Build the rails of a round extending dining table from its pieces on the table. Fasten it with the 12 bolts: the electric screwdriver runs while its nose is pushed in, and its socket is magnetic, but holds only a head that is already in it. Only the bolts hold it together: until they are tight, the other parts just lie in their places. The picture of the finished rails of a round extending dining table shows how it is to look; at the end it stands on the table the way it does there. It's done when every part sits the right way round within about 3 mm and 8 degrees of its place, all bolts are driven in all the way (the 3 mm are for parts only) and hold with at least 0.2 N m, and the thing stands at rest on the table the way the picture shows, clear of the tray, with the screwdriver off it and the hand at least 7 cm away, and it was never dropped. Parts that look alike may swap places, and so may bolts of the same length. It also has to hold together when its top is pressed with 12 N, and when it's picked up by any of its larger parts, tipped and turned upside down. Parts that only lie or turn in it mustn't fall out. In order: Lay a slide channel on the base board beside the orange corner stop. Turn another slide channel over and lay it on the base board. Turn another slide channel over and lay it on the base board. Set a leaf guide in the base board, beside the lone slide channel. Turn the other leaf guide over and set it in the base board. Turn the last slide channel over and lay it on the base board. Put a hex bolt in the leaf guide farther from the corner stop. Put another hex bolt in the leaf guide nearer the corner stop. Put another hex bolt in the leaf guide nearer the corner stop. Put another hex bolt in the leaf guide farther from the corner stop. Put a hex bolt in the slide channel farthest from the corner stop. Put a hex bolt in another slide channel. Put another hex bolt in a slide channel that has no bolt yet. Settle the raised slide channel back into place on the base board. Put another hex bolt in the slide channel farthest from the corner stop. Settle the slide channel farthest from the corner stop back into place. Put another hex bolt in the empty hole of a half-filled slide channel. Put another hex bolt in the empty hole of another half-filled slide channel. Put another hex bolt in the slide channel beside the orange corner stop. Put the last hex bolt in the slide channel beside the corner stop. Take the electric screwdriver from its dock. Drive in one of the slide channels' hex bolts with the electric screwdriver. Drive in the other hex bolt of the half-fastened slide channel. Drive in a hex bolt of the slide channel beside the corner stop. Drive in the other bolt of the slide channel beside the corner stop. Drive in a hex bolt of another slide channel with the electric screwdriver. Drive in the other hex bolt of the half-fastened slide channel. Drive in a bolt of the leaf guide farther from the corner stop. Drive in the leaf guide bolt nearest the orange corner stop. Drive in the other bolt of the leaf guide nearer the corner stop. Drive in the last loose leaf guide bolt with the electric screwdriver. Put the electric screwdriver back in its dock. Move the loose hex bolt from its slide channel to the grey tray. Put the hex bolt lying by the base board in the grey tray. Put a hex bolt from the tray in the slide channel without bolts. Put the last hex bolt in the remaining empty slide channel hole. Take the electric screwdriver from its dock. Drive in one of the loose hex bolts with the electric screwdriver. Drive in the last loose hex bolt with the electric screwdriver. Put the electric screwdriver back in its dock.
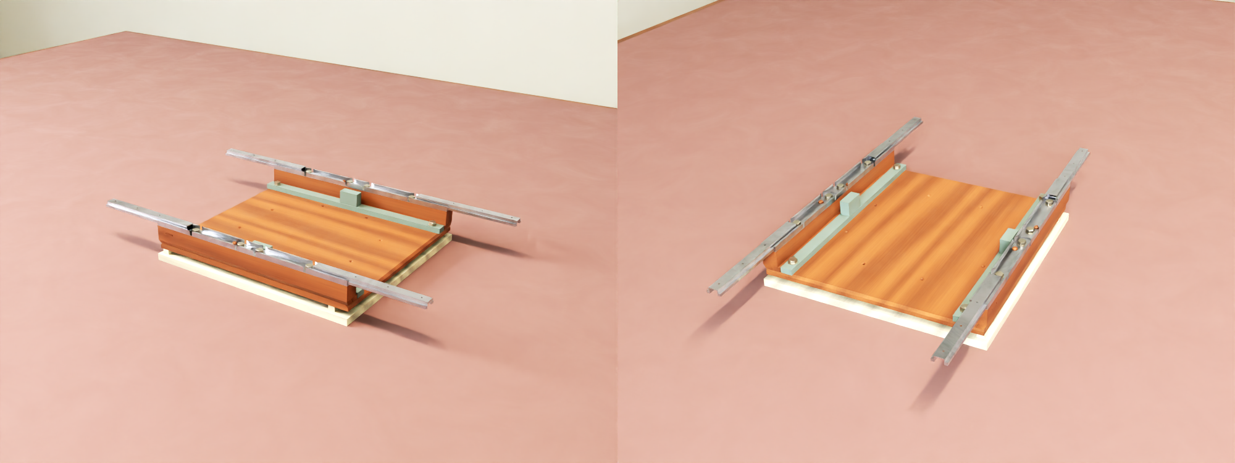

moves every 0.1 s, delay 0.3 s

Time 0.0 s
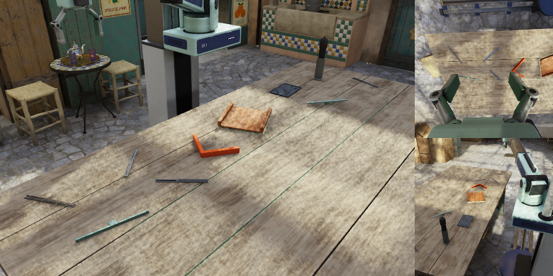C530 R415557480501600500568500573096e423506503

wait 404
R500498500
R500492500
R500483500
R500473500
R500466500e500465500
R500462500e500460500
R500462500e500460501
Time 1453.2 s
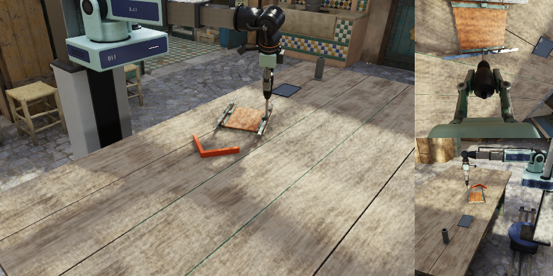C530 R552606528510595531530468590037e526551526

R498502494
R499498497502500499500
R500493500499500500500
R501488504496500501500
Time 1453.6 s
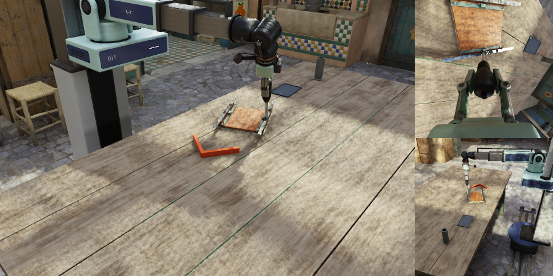C530 R550608523515589544528454584037e522557513

R502487509491500503500
R504489512486500505500
R505491513483500506500
R505491514481500506500
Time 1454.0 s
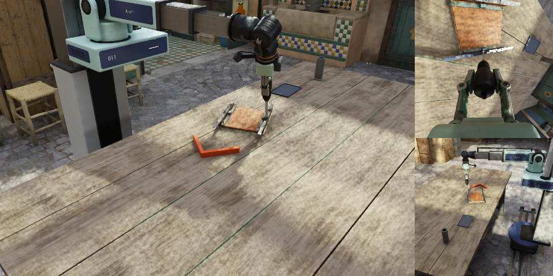C530 R550606523514590542529455585037e522555513

R504492514481500506500
R504492513482500506500
R504493512485500505500
R504494510487501504500
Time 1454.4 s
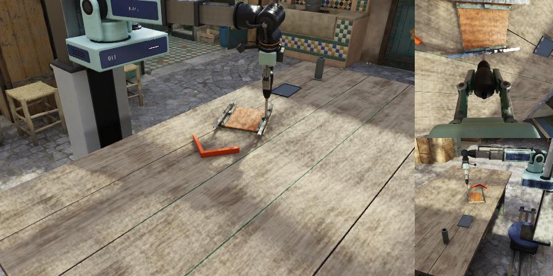C530 R552603528507597522531477592037e527548528

R503496508490500503500
R502497506493500502500
R501498504496500502500
R501498502498500501500
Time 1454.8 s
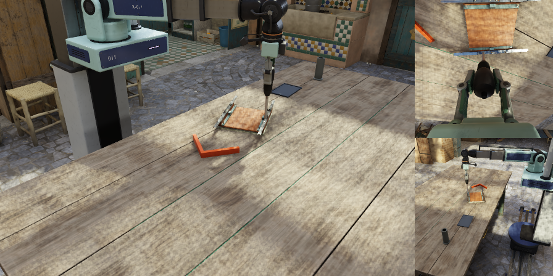C530 R553601531502600505532494594037e530545539

hold
hold
hold
hold
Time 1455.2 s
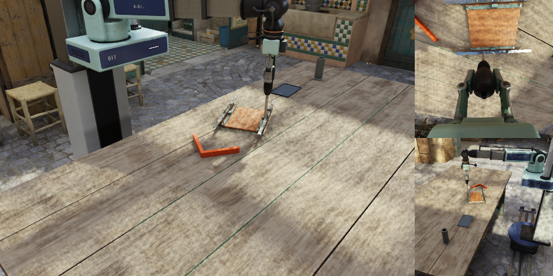C530 R553601532500600502532498595037e531545542

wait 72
R499499499
R498500494
R497501490
R497502489
R497502491
hold
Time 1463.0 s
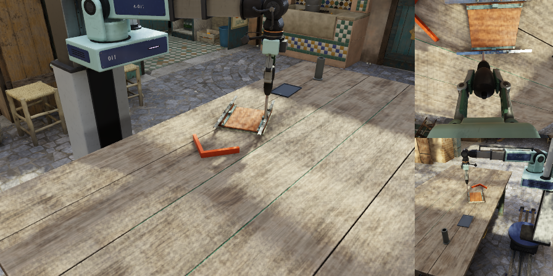C530 R553601532500600502532498595037e531545541

hold
R500500499
hold
hold
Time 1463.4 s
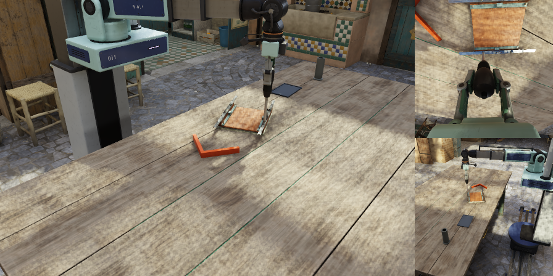C530 R552602529500600502532498595037e530546539

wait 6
R500500501
R500501501
hold
R500501500
R500501500
hold
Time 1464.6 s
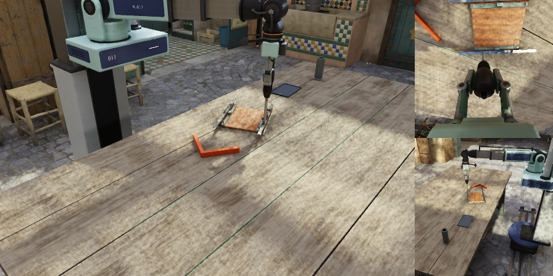C530 R552602529500600502532498595037e530546539

hold
hold
hold
hold
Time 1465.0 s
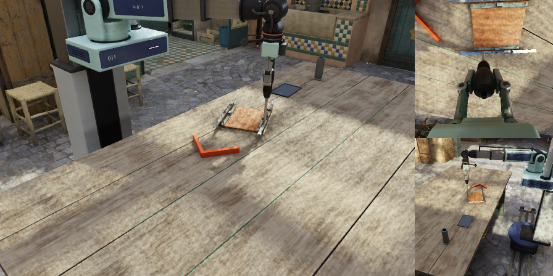C530 R552603529500600502532498595037e530546539

hold
hold
hold
hold
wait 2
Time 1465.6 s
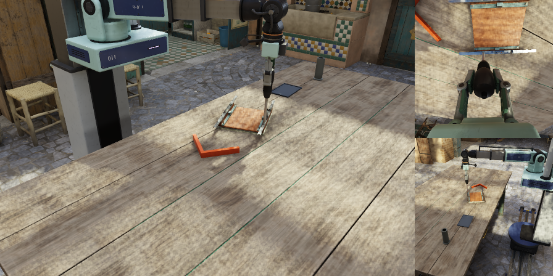C530 R552603529500600502532498595037e530546539

R500500501
hold
hold
R500500501500500500500
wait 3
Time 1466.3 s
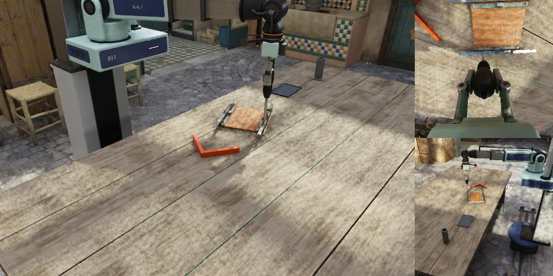C530 R552603529500600501532499595037e530546539

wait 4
R500501500
R500502500
R500504500
hold
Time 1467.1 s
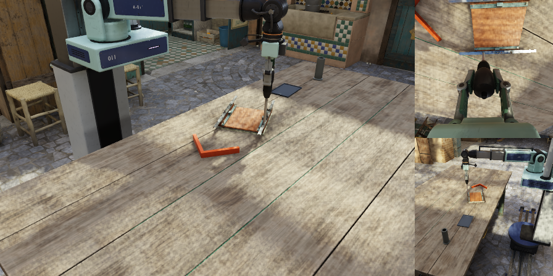C530 R552603529500600501532499595037e530546539

hold
R500503500
R500503500
R500503500
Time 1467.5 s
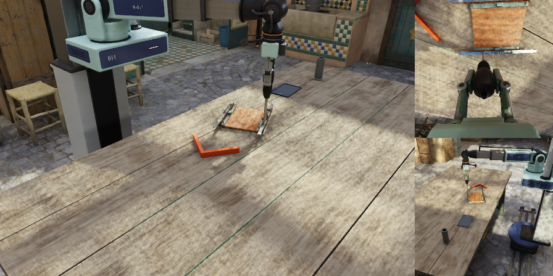C530 R552603529500600501532499595037e530547539

R500504500
hold
hold
R500503500
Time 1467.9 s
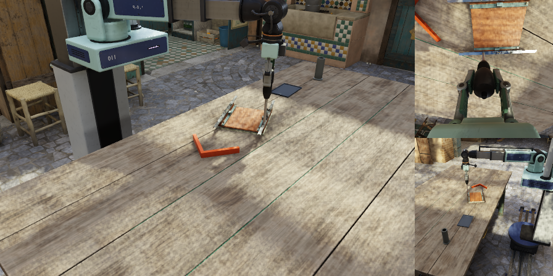C530 R552603529500600501532499595037e530547539

R500504500
hold
hold
hold
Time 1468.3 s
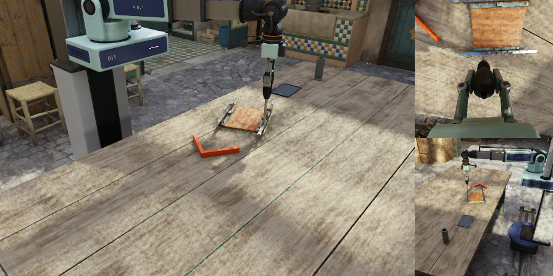C530 R552604529500600501532499595037e530547539

R500504500
hold
hold
hold
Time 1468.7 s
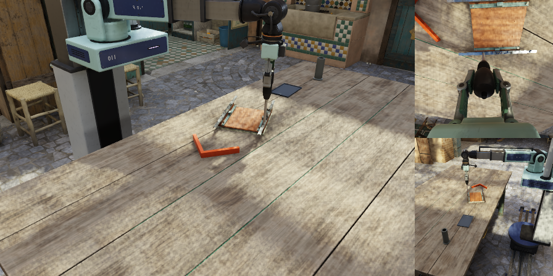C530 R552604529500600501532499595037e530548539

R500504500
hold
hold
hold
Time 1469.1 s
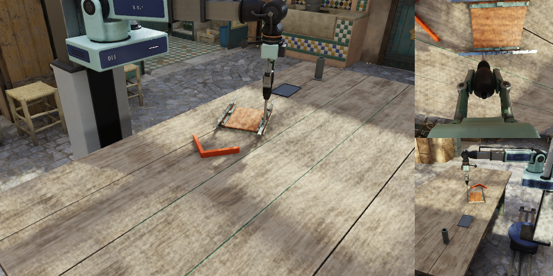C530 R552604529500600501532499595037e530548539

hold
hold
hold
hold
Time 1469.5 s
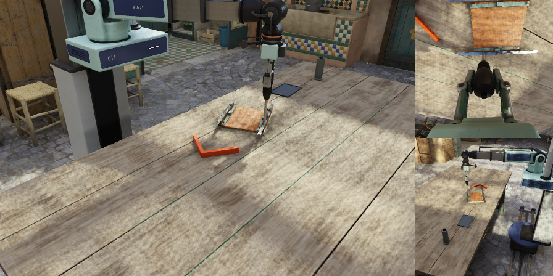C530 R552604529500600501532499595037e530548539

hold
hold
hold
hold
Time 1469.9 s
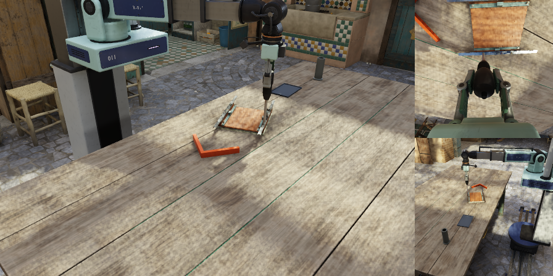C530 R552604529500600501532499595037e530548539

R500504500
hold
hold
hold
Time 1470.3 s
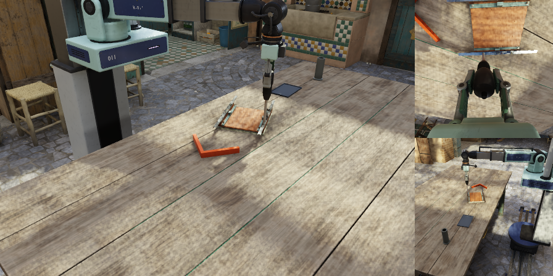C530 R552605529500600501532499595037e530548539

R500504500
hold
hold
hold
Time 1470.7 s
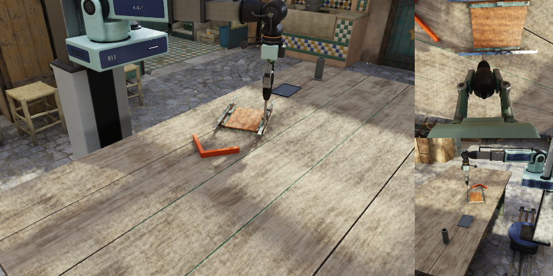C530 R552605529500600501532499595037e530548539

hold
R500504500
hold
hold
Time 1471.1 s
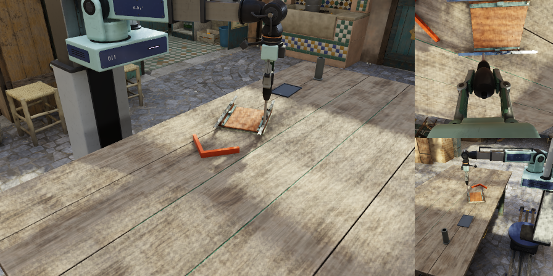C530 R552605529500600501532499595037e530549539

hold
R500504500
hold
hold
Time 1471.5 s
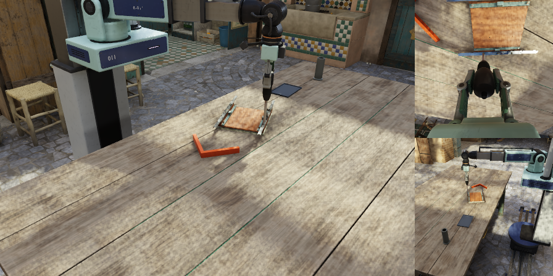C530 R552605529500600501532499595037e530549539

hold
R500504500
hold
hold
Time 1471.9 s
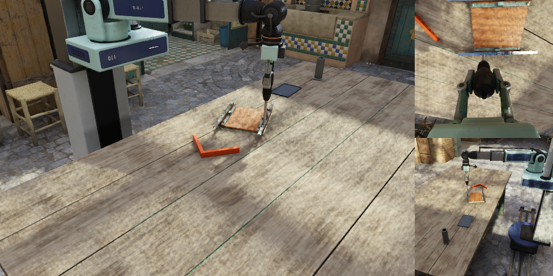C530 R552605529500600501531499595037e530549539

hold
hold
R500505499
hold
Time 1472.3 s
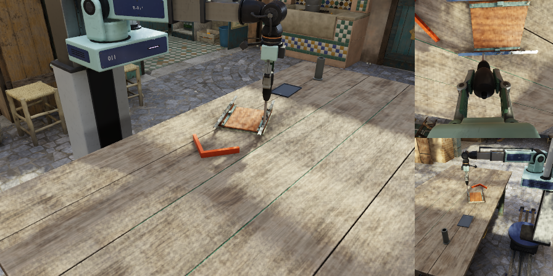C530 R552605529501600501532499595037e530549539

hold
R501504500
hold
hold
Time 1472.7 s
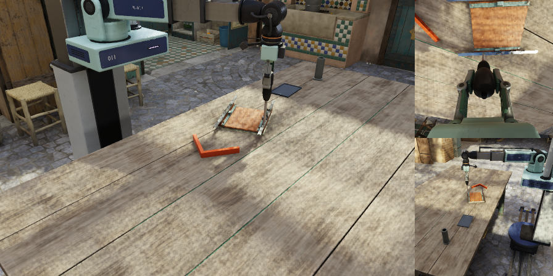C530 R552605529501600501532499595037e530549539

hold
hold
hold
hold
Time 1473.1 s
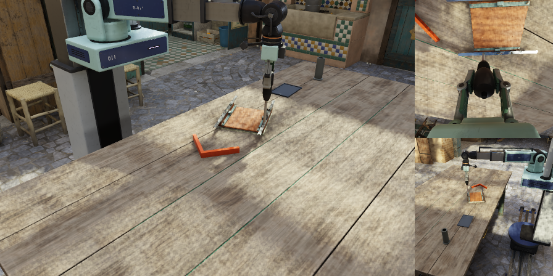C530 R552605529500600501532499595037e530549539

hold
hold
hold
hold
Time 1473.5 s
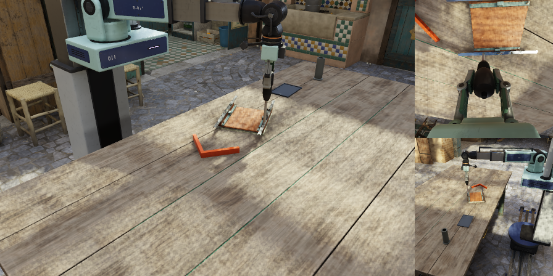C530 R552605529500600501532499595037e530549539

R501503502499500501500
R502500505497500501500
R504499511493500502500
R505499517488500504500
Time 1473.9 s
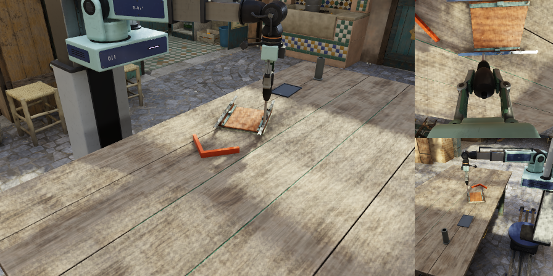C530 R552605529500600501532499595037e530549539

R508502522484500505500
R509504525482501506500
R509506526481501506500
R510507526481500506500
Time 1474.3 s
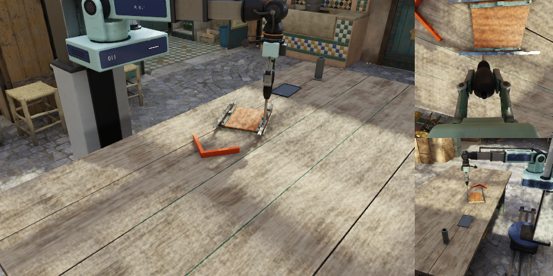C530 R554605533497600492532509594037e532548545

R509508525482500506500
R508509522484500506500
R506507516488500504500
R503504510492500502500
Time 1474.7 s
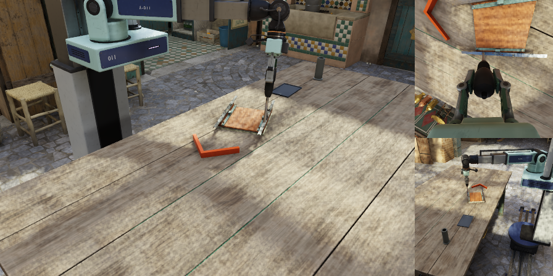C530 R557606542490595471531531590037e538551562

R501500505496500501500
R501497502
R499492498502500500500
R497488494505500498500
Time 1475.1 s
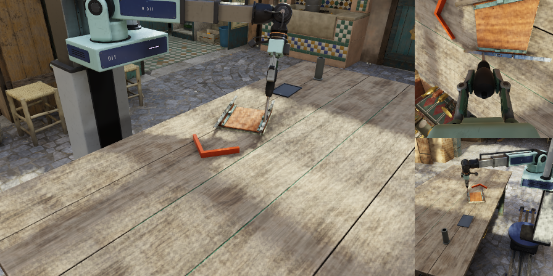C530 R558608547485590458529544585037e543556575

R493488486510500497500
R489489478514500495500
R486491471517500494500
R483493468519500493500
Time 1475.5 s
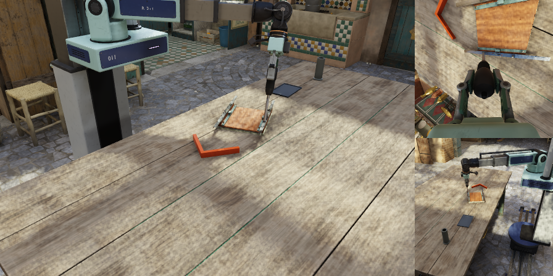C530 R558606546486591460530542586037e542555574

R483493469518500494500
R484493472517500494500
R487494477514500495500
R490495481512500496500
